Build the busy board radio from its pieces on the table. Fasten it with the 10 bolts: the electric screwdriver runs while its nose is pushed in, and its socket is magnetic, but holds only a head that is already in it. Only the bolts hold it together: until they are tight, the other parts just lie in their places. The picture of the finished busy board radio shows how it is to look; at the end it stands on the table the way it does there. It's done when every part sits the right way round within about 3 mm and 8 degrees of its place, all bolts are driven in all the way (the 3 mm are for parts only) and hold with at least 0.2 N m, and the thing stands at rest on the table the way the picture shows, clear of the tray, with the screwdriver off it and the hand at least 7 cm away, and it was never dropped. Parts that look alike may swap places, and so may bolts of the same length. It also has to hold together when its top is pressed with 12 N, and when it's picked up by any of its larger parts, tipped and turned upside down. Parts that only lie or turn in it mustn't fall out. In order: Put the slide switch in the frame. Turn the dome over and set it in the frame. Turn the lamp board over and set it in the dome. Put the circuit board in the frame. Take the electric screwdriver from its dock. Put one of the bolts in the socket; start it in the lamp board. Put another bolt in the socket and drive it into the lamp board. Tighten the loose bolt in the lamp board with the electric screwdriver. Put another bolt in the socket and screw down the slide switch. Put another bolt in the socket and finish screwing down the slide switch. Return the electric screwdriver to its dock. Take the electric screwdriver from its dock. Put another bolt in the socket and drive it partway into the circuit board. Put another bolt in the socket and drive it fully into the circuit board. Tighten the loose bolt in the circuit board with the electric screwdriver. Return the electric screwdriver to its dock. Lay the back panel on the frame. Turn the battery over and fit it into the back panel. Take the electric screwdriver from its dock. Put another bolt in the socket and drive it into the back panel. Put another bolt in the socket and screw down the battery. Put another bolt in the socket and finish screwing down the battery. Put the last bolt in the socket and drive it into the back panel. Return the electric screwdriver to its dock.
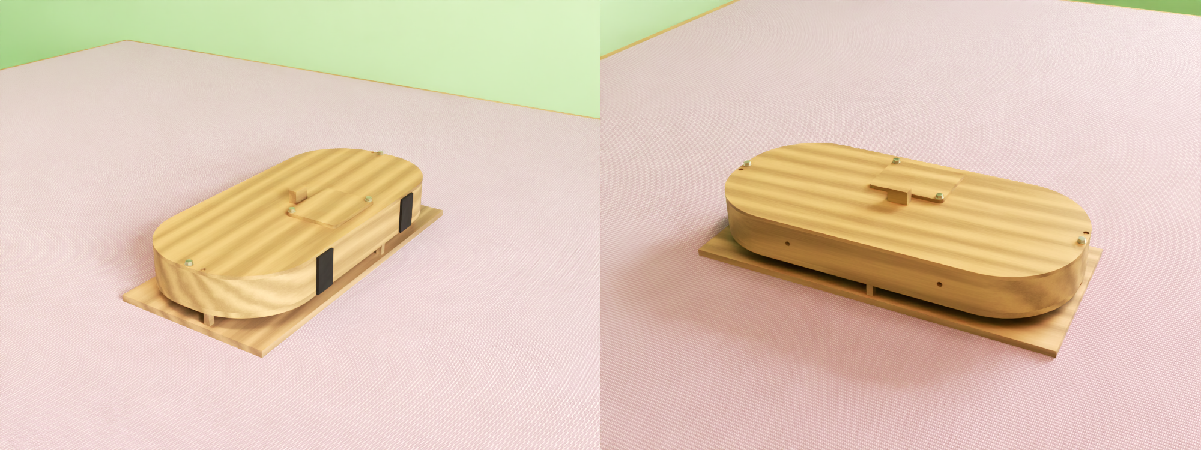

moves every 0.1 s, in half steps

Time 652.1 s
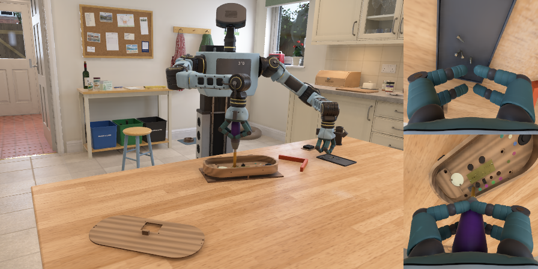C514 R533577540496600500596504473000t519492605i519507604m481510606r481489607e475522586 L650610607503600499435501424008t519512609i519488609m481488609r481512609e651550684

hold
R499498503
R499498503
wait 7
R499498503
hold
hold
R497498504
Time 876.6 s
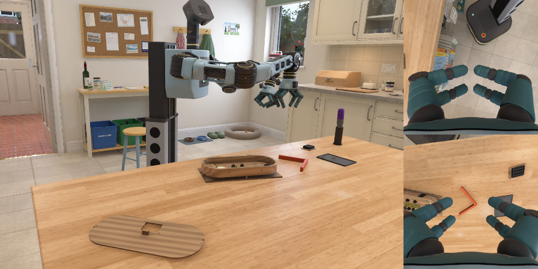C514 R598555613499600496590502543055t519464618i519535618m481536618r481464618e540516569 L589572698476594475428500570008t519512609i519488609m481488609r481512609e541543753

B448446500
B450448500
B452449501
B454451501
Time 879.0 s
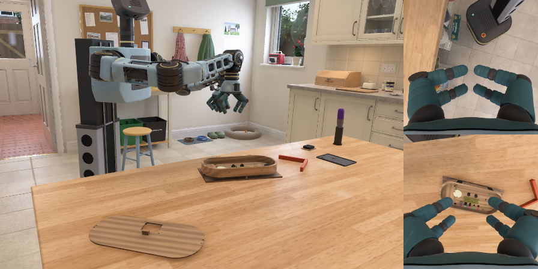C514 R531555571499600496590502544055t519464618i519535618m481536618r481464618e473516527 L521572657476594475428500570008t519512609i519488609m481488609r481512609e474543712

hold
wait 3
Ri500501500
Rt500495505i500505505m500505505r500495505
Rt500485511i500516511m500515511r500485511
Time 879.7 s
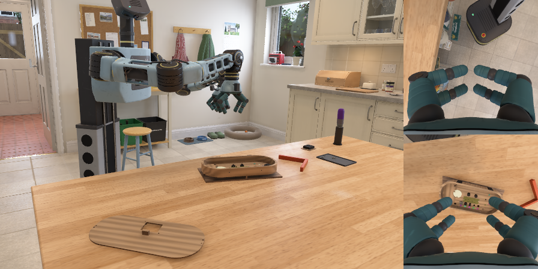C514 R530555571499600496590502544060t519462621i519538620m481538620r481462620e473516527 L521572657476594475428500570008t519512609i519488609m481488609r481512609e474543712

Rt500478513i500523513m500522513r500478513
Rt500478509i500525509m500525509r500475509
Rm500517504r500483504
Rt500491500i500510501m500510501r500490501
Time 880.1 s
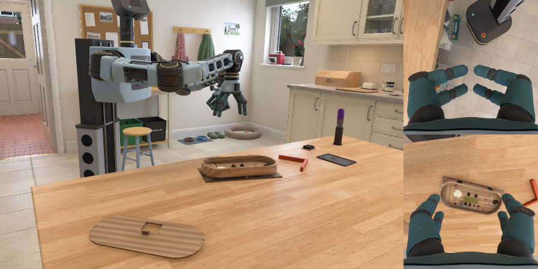C514 R530555571499600496590502544107t519438632i519562631m481562631r481438631e473516527 L521572657476594475428500570008t519512609i519488609m481488609r481512609e474543712

Ri500504500m500504500r500496500
hold
hold
R494500494t500512500i500488500m500488500r500512500
R491502484500498500500
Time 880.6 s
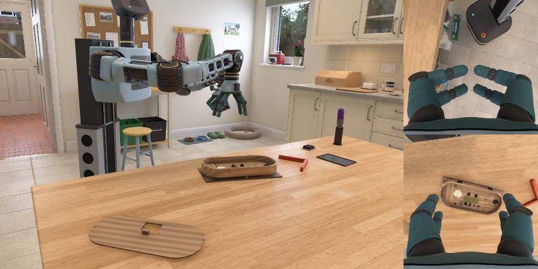C514 R530555571499600496590502544105t519440632i519561632m481561632r481439632e472516526 L521572657476594475428500570008t519512609i519488609m481488609r481512609e474543712

R485506465500494500500t500511500i500489500m500489500
R475512443500490500500t500510499i500490499m500490499r500510499e476500445
R464516415501486502500t500511500i500490500m500489500r500510500
R455518392503482501500t500511500i500489500m500489500r500511500e447500406
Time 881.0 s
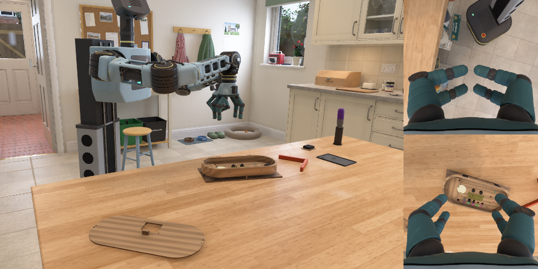C514 R527557563500600496588502548082t519452631i519550631m481550631r481450631e469517518 L521572657476594474428501570008t519512609i519488609m481488609r481512609e474543712

R451520376503480501500t500512500i500489500m500489500r500511500
R450524370501478502500t500511500i500489500m500489500r500511500
R450528370501478502500t500511500i500489500m500489500r500511500
R451528372501478502500t500512500i500489500m500489500r500511500
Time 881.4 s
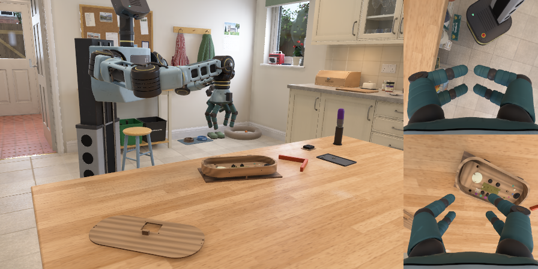C514 R519561541500600497581501559057t519465631i519538631m481538631r481462631e457519501 L521572657476594475428501570008t519512609i519488609m481488609r481512609e474542712

R451526372501478502500t500512500i500488500m500488500r500512500
R452526373499480503500t500512500i500488500m500488500r500512500
R450524374499480503500t500506500i500488500m500489500r500512500
R449520377501480502500t500504500i500494500m500494500r500506500
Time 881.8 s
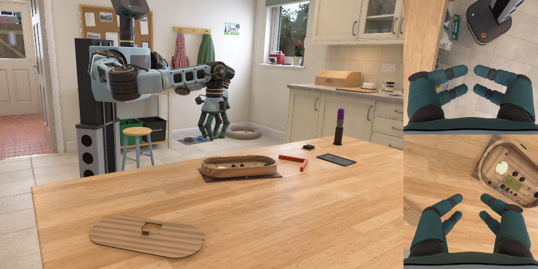C514 R510567517500600498572501570029t519479631i519523632m481523632r481477632e442520490 L521571656476594475428501570008t519512609i519488609m481488609r481512609e474542712

R446518379501478502500t500502499i500497499m500497499r500503499
R445520382501478502500t500506498i500492497m500492497r500508497e424488467
R446522379498478501500t500501500i500498500m500498500r500502500
R453524375500478500500i500499500r500501500
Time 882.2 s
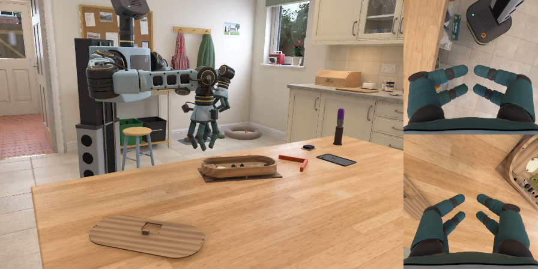C514 R501570495500600499562501579020t519482630i519518630m481518630r481481630e428518484 L521571656476594475428501570008t519512609i519488609m481488609r481512609e474542712

R453526371500478500500
R450528370500478500500
R446528372500480500500t500499500
R446528375500480500500
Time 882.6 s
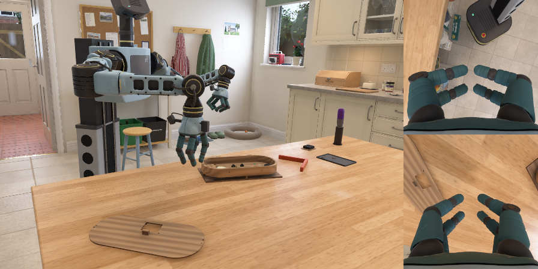C514 R493575473500600500551500586023t519480631i519520631m481520631r481480631e418517482 L521571656476594475428500570008t519512609i519488609m481488609r481512609e474542711

R448528375498480501500
R449526377498478501500
R454524377498478501500
R454522377500478500500
